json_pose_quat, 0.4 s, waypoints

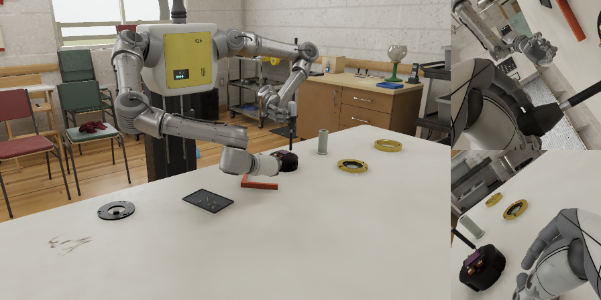R 583 31 97, -73 53 -43, 63 77 -10, 0, tips 18 39 122, 19 62 124, 7 47 81, -11 44 72. L 479 240 205, 98 17 -12, -17 99 1, 27, tips 15 -28 134, 25 -70 135, 7 -71 135, -10 -71 131. Base. Camera 1480 -739 583, -78 52 -35, 56 83 -2
{"right": {"position": [0.583, 0.031, 0.097], "rotation": [0.515, -0.308, -0.788, -0.137], "gripper": 0.000, "thumb": [0.018, 0.039, 0.122], "index": [0.019, 0.062, 0.124], "middle": [0.007, 0.047, 0.081], "ring": [-0.011, 0.044, 0.072]}, "left": {"position": [0.479, 0.240, 0.205], "rotation": [0.661, -0.060, 0.746, 0.062], "gripper": 0.027, "thumb": [0.015, -0.028, 0.134], "index": [0.025, -0.070, 0.135], "middle": [0.007, -0.071, 0.135], "ring": [-0.010, -0.071, 0.131]}, "base": [0.000, 0.000, 0.000]}

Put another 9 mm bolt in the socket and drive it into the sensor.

{"right": {"thumb": [0.018, 0.039, 0.123], "ring": [-0.011, 0.043, 0.072]}, "left": {"position": [0.478, 0.240, 0.203], "gripper": 0.012, "thumb": [0.012, -0.059, 0.123], "index": [0.023, -0.054, 0.130], "middle": [0.007, -0.064, 0.133], "ring": [-0.011, -0.067, 0.130]}}
